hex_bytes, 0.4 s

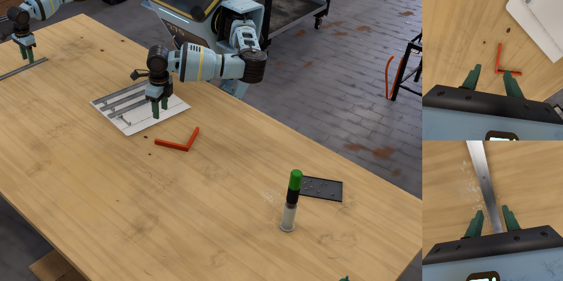R -778 1238 2034, 0 100 0, -74 0 67, 42. L -144 1095 1476, 0 100 0, 40 0 91, 50. Base. Camera 2036, 2 64 77, 100 -3 0

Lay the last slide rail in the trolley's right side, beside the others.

7D77EB8F98008008009E28008008008008008008AE800800800
